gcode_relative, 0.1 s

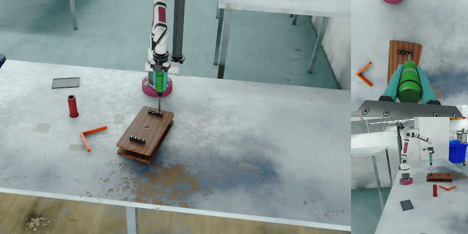R 330 59 240, 1 0 -100, 17 99 0, 34. Camera 1758 244 1191, -79 -6 -62, -11 99 4

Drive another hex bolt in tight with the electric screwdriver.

G91 G1 X-1.3 Y-2.2 Z-0.6 A0.0 B0.0 C0.0 S0.0
